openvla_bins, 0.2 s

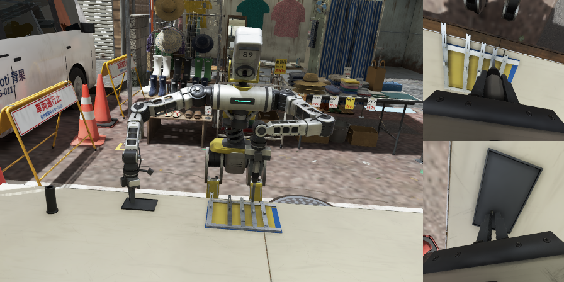R -359 263 1628, -5 94 35, 46 33 -83, 10. L 197 141 1612, -5 93 35, 100 6 -3, 30. Base. Camera 1608, 5 -94 -34

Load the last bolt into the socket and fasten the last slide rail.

128 130 128 128 130 129 23 128 128 128 128 128 128 0 128 128 128
